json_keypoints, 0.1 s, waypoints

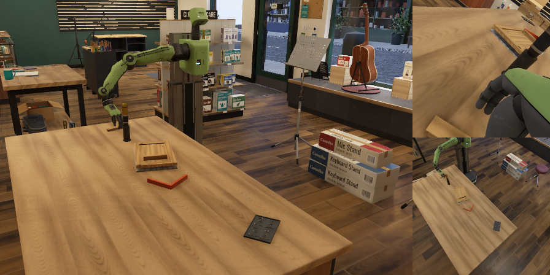R 237 -669 35, -2 5 -100, 97 22 -1, 49, tips 15 15 125, 24 79 125, 6 79 125, -10 40 66. Base. Camera 2390 -1289 750, -81 48 -34, 51 86 1
{"arm": {"points": [239.7, -675.1, 155.2, 203.4, -676.8, 35.7, 271.0, -661.3, 35.1], "thumb": [14.6, 14.7, 124.6], "index": [23.6, 79.1, 125.2], "middle": [6.2, 79.2, 125.5], "ring": [-10.2, 40.0, 65.9]}, "base": [0.0, 0.0, 0.000]}

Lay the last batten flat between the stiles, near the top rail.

{"arm": {"points": [239.5, -671.9, 147.0, 203.6, -675.5, 27.4, 271.3, -660.6, 26.7], "thumb": [14.7, 14.6, 124.6], "ring": [-10.3, 40.9, 65.0]}, "base": [-0.2, 0.0, 0.000]}
